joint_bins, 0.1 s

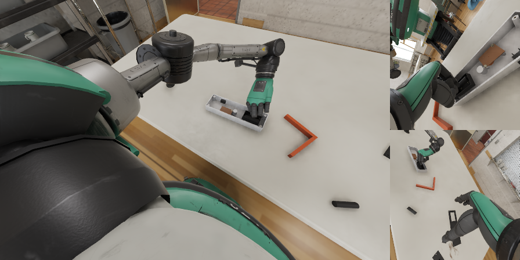R joints 21 66 30 109 95 -103 -22, 404 -408 317, 0 0 -100, 76 65 0, 96, tips 15 -12 123, 21 102 125, 4 106 125, -13 106 121, -28 104 102. L joints 84 16 -92 52 -58 101 33, 488 55 45, -7 -32 -94, 100 4 -9, 0, tips 21 -44 80, 18 -47 124, 6 -44 75, -10 -40 66, -22 -39 60. Torso joints 221. Base. Head 35 54. Camera 122 42 492, 35 34 -87, 57 -82 -9

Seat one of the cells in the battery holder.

128 128 128 128 128 128 128 255 128 128 128 128 128 128 128 128 128 128 128 128 128 128 128 128 127 128 127 128 128 128 0 128 128 128 128 128 128 128 128 128 128 128 128 128 128 128 128 128 128 128 128 128
